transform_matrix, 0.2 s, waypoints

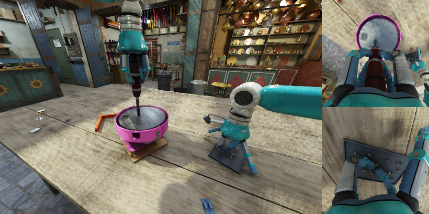R 491 -196 9, 0 0 -100, 40 -91 0, 8, tips 0 -11 111, 96 0 108, 0 10 111, -93 0 112. L 502 135 257, 0 1 -100, 97 -23 0, 22, tips 0 17 123, 18 0 122, 0 -18 122, -18 0 122. Base. Head 7 25. Camera 168 12 322, 90 11 -42, 13 -99 0
right matrix: 0.915 0.404 0.004 0.491 0.404 -0.915 -0.003 -0.196 0.002 0.004 -1.000 0.009; gripper: 0.008; thumb: 0.000 -0.011 0.111; index: 0.096 0.000 0.108; middle: 0.000 0.010 0.111; ring: -0.093 0.000 0.112
left matrix: 0.234 0.972 0.002 0.502 0.972 -0.234 0.007 0.135 0.007 0.000 -1.000 0.257; gripper: 0.022; thumb: 0.000 0.017 0.123; index: 0.018 0.000 0.122; middle: 0.000 -0.018 0.122; ring: -0.018 0.000 0.122
base: 0.000 0.000 0.000
head: 0.127 0.436

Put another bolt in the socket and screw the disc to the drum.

right matrix: 0.913 0.407 0.004 0.490 0.407 -0.913 -0.003 -0.195 0.002 0.004 -1.000 0.003; ring: -0.096 0.000 0.108
left matrix: 0.235 0.972 -0.004 0.502 0.972 -0.235 0.006 0.136 0.005 -0.006 -1.000 0.251; gripper: 0.007; thumb: -0.001 -0.005 0.110; index: -0.014 -0.005 0.098; middle: -0.004 0.017 0.097; ring: 0.017 -0.004 0.096
